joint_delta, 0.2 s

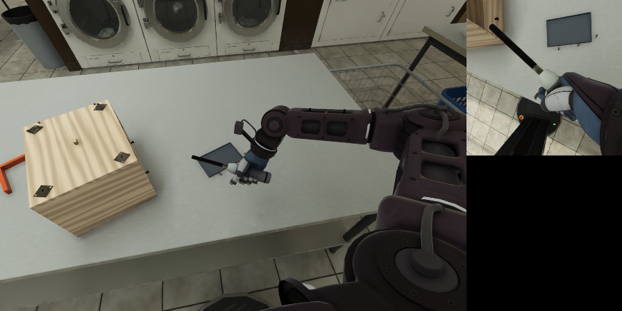R joints 64 67 -84 109 101 -63 70, 371 -168 147, -55 67 -49, 58 -11 -81, 0, tips 30 53 86, 17 30 59, 5 29 59, -8 26 55, -18 25 53. Torso joints 690. Base. Head -26 51. Camera 119 -36 645, 56 -27 -78, -44 -90 0

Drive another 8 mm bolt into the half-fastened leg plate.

R494489472474520509616500t499502499i502509487m499509491r499510490l499509487 T499 B500500500 E501500
